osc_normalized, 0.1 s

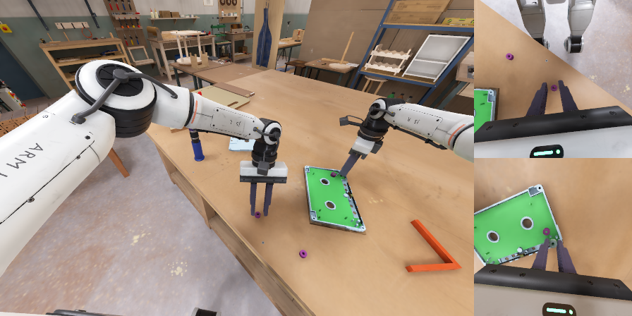R 629 -359 48, 0 0 -100, 83 -56 0, 21. L 415 -27 43, -34 -3 -94, -9 100 0, 29. Base. Camera 152 11 513, 72 9 -68, 13 -99 0

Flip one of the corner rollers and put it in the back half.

[-0.003, 0.003, -0.013, 0.000, 0.000, 0.000, 0.76, 0.000, 0.000, 0.000, 0.000, 0.000, 0.000, 0.54, 0.000, 0.000, 0.000]
